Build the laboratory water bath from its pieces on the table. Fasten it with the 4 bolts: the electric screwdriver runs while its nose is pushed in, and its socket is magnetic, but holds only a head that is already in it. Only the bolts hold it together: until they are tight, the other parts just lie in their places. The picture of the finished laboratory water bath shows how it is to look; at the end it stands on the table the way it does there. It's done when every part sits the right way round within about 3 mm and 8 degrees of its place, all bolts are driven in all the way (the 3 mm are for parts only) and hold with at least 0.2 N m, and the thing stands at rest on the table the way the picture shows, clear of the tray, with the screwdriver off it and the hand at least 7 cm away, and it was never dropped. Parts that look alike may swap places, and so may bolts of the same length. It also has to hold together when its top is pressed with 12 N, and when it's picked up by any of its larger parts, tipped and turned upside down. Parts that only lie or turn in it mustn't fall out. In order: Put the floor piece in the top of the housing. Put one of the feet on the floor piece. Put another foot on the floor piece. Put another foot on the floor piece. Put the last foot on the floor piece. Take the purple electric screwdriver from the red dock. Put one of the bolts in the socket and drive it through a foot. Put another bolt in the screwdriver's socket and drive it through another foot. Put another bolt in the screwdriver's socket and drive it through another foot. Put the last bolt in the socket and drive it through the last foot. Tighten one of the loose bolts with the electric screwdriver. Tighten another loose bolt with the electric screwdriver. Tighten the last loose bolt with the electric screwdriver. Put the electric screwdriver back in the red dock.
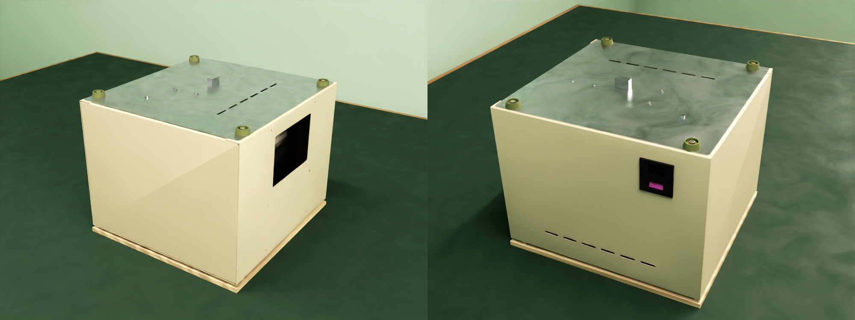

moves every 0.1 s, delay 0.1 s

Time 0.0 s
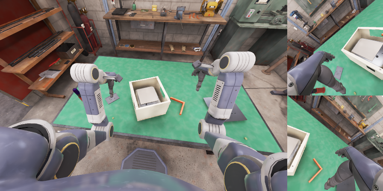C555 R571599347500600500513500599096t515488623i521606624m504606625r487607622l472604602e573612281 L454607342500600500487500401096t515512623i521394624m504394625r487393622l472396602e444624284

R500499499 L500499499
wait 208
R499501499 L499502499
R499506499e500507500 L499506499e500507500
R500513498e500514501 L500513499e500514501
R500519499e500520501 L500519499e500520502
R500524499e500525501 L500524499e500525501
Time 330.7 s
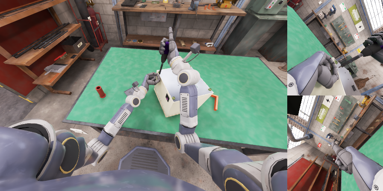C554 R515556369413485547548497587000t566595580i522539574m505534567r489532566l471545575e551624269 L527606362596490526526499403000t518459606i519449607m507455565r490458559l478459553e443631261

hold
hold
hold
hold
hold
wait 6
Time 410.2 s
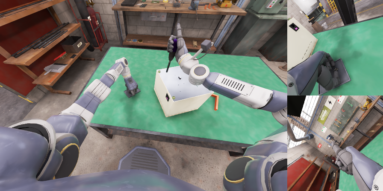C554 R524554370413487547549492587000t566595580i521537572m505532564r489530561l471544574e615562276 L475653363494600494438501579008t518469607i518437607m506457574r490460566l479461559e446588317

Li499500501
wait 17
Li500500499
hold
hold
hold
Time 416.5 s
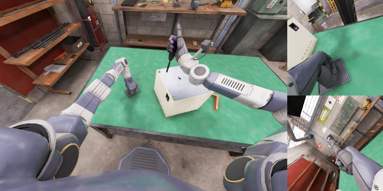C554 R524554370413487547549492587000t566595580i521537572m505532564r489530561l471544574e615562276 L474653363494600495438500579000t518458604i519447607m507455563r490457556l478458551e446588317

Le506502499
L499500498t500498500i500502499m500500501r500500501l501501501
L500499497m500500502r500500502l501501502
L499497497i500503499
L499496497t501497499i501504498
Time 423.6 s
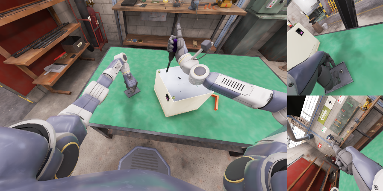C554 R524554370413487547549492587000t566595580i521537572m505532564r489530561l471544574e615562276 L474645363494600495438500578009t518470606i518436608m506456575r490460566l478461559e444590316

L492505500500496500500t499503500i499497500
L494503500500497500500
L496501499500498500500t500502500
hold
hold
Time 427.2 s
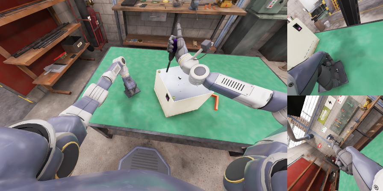C554 R524554370413487547549492587000t566595580i521537572m505532564r489530561l471544574e615562276 L473651362494600494434501575015t517474606i517432608m506456575r490460566l478461559e443592315

L500504498
L499504498
L500504498
L500504498
L500504499
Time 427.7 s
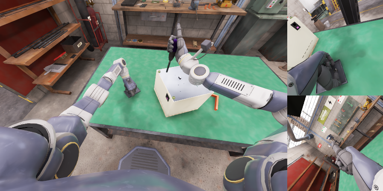C554 R524554370413487547549492587000t566595580i521537572m505532564r489530561l471544574e615562276 L473653361494600494434501575014t517474606i517433607m506456575r490460566l478461559e443593315

L499499499
hold
Li500500501
L500499498
hold
hold
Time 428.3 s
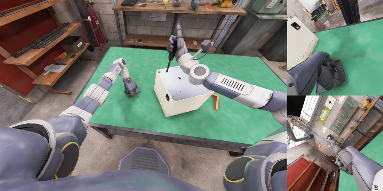C555 R524554370413487547549492587000t566595580i521537572m505532564r489530561l471544574e615562276 L473653361494600494434501575014t517474606i517433608m506456575r490460566l478461559e443593315

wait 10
Li500499500
hold
Li499499500
hold
hold
hold
hold
hold
hold
hold
hold
Lt500495500i500504500
L500500498
Li501505500
Li501505500
Lt500499500i501505500
Lt500499500i500504500
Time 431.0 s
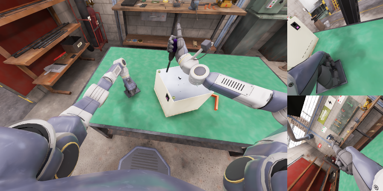C554 R524554370413487547549492587000t566595580i521537572m505532564r489530561l471544574e615562276 L473653361494600494434501575007t517469606i518438608m506456575r490460566l478461559e443593315

Lt500497500
Lt500498500i499500500
L499500499t500499499i500503499m500500499r500500499
Lt501497498i501505498m500500497r500500497l501500498
L500501499t501496498i501506498
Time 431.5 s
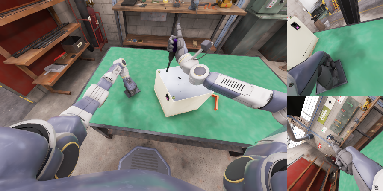C554 R524554370413487547549492587000t566595580i521537572m505532564r489530561l471544574e615562276 L473653362494600494434501575003t517466606i518441608m506456574r490460566l478461559e443593315

Lm500500497r500500497l501499497
Lt499501501i499496502m500500502r500500502l500500502
Lt499502502r500500502l500500502
L499500498i499498502m500500503r500500503l500501503
L500501497t500499500i500502500m500499500r500499500l500500501
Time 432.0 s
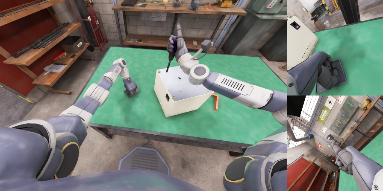C554 R524554370413487547549492587000t566595580i521537572m505532564r489530561l471544574e615562276 L473653362494600494434501575000t518464605i519444606m506457573r490460565l479461559e444592315

Lt501496498i501504499m500500497r500500497l500500497
L500500497t501495497i501505498l501500497
Lm500500497r500500497l501500497
L499500498t500497500i500502500m500500497r500500497l501499498
L499500499t500497500i500502500m500500497l500500498
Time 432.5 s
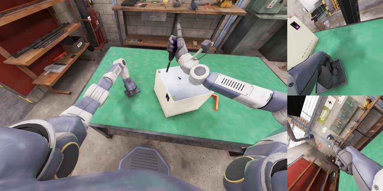C554 R524554370413487547549492587000t566595580i521537572m505532564r489530561l471544574e615562276 L473653361494600494434501575000t518461604i520448606m506456570r490460562l479461556e444593315

L500501499i500503499m500500497r500500497l500500498
Lt500497499i500503499m500500497l500500498
L500501498t500497499m500500497r500499497l500499498
Lm500500497l500499498
Lt500496499r499499498
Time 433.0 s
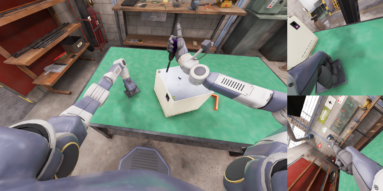C554 R524554370413487547549492587000t566595580i521537572m505532564r489530561l471544574e615562276 L473654362494600494434501575000t518460605i519449606m506456566r491460558l479460553e444593315

Lm500499498r499499499l500499499
Ll500499499
Lr500498499
hold
hold
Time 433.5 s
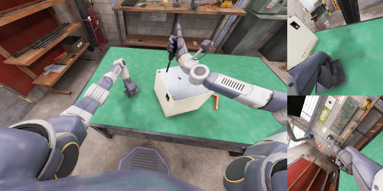C554 R524554370413487547549492587000t566595580i521537572m505532564r489530561l471544574e615562276 L473654362494600494434501575000t518460605i519449606m506455563r490458556l478459551e444593315

Le517506497
hold
L500500497i500504499
L500499497
L500497498i501504498
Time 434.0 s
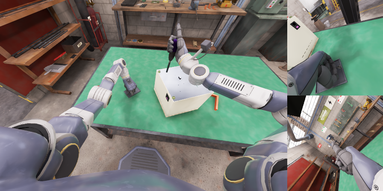C554 R524554370413487547549492587000t566595580i521537572m505532564r489530561l471544574e615562276 L473654362494600494434501575000t518460605i519449606m506455563r490457556l478459551e448595314

L499496498t501495498i501504498
L499494498
L499493498
L500501498t500495497
hold
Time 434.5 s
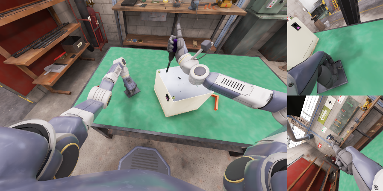C554 R524554370413487547549492587000t566595580i521537572m505532564r489530561l471544574e615562276 L473652361494600494434501575000t518459606i520450607m506455563r490457556l478459551e447595313

hold
hold
hold
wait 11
Lt500500498i500499499m500501504r500502502l500501501
Lt500506500i499492500m500500507r500502506l501502506
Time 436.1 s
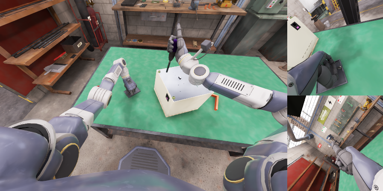C554 R524554370413487547549492587000t566595580i521537572m505532564r489530561l471544574e615562276 L473653361494600494434501575000t518459606i520450607m506455563r490457556l478459551e448595314

Lt499509501i498489501m500501510r500502509l501502508
hold
Li499495501m500500502r500500504
Lt500501500m500500502r500500502l500500501
hold
hold
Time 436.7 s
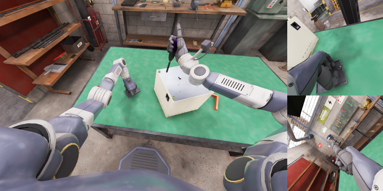C554 R524554370413487547549492587000t566595580i521537572m505532564r489530561l471544574e615562276 L473653361494600494434501575006t517468607i518438608m507457573r490460566l479461559e448595314

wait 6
L499496499
L499491499
L500487498
L500486498
L500490499
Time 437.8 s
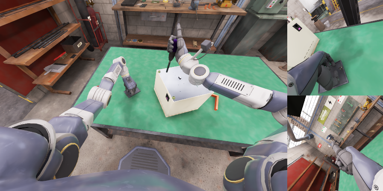C554 R524554370413487547549492587000t566595580i521537572m505532564r489530561l471544574e615562276 L473650362494600494434501575006t517468607i518438608m507457574r490460566l479461559e447595313

L500495499
hold
hold
hold
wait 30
L500498500500497500500
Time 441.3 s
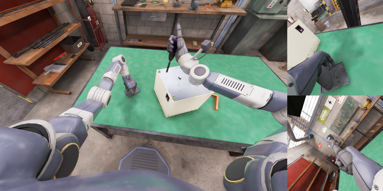C554 R524554370413487547549492587000t566595580i521537572m505532564r489530561l471544574e615562276 L473647362494600494434501575006t517468607i518438608m507457574r490460566l479461559e447595314

L500496501500494500500i500501500
L500495503501490500500
L501496505501486500500t500499500
L502496507501484499500
L503497508501483499500
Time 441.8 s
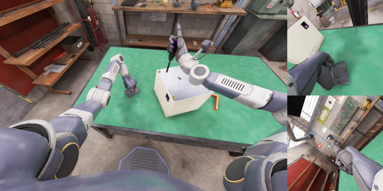C554 R524554370413487547549492587000t566595580i521537572m505532564r489530561l471544574e615562276 L473646364495600494423500564005t517468606i518438608m507457574r490460566l479461559e446596313

L503498508500482500500i500501500
L503498509500482500500
L503497509501482500500t500498499i500503499m500500499r500500499
L502497508501482500500t501496498i501504498m500500497r500500497l500500498
L502498508501482499500t501495498i501505498
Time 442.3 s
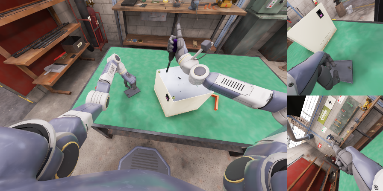C554 R524554370413487547549492587000t566595580i521537572m505532564r489530561l471544574e615562276 L476645369497600493406500535004t517467606i518440608m507457574r490460566l479461559e444599311

L503498509501482499500t500500501i500500501m500500501r500500501l500500501
L503498509501482500500
L503497510501482500500
L502497509501482500500
L502497508501482500500i500501500
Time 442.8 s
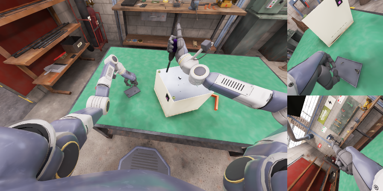C554 R524554370413487547549492587000t566595580i521537572m505532564r489530561l471544574e616562276 L477644375500600494400500501001t518465606i518441608m507457574r490460566l479461560e444604307

L503498507501482500500t500499500
L504498508501482501500t500501500
L504498508501482501500t500499500
L503498508501482500500t500499500
L502498506501482500500
